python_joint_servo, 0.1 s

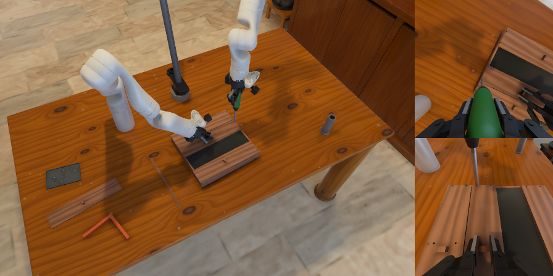R joints -5 43 -35 127 -74 16 146, 360 -16 845, -5 64 -77, 100 7 0, 19. L joints 17 10 -22 114 5 57 -71, 328 139 983, 1 1 -100, 50 -87 0, 38. Camera 1078 -391 1966, -51 27 -82, 45 89 1
right.servo_j([-0.091, 0.746, -0.616, 2.212, -1.291, 0.277, 2.547])
right.gripper.move(0.019)
left.servo_j([0.295, 0.173, -0.382, 1.983, 0.092, 0.995, -1.245])
left.gripper.move(0.038)

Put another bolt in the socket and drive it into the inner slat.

left.servo_j([0.291, 0.163, -0.381, 1.982, 0.088, 1.001, -1.239])
left.gripper.move(0.000)
